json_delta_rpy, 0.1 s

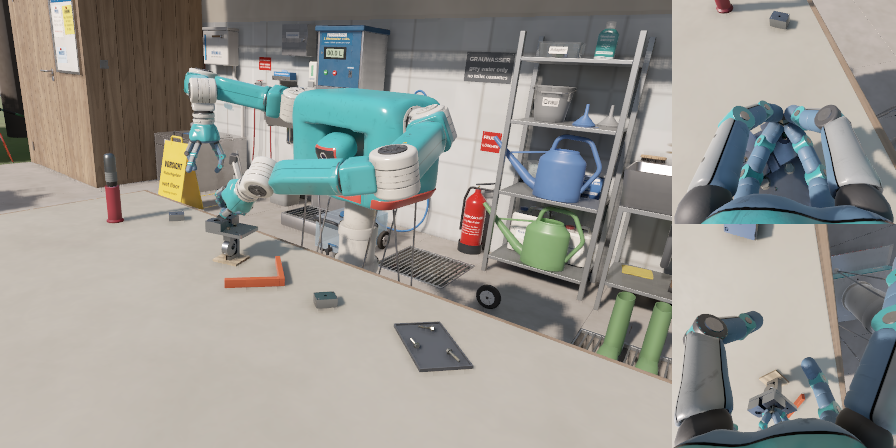R 395 -247 179, 0 1 -100, -58 81 1, 54, tips 0 -33 123, 96 0 109, 0 34 123, -96 0 108. L 456 -29 126, -7 -84 -53, -73 -32 60, 6, tips 0 10 123, 10 0 123, 0 -10 123, -10 0 122. Base. Camera 1041 986 470, -66 -69 -31, -73 68 6

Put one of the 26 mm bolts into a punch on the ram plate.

{"left": {"position": {"x": 0.4, "y": 0.9, "z": 0.0}, "grip": 0.00}}
